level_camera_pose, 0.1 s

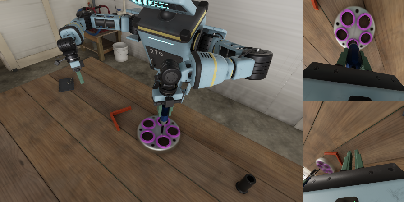R -385 576 802, 25 93 -28, -44 37 82, 10. L 77 514 499, 0 100 0, 98 0 19, 33. Base. Camera 713, 3 67 75, 100 -4 0
R404644450525593472456537582010 L519628375500600500598500519033 B500500500

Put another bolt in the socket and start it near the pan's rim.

R394647459522593471490531595010 L519628375500600500598500519000
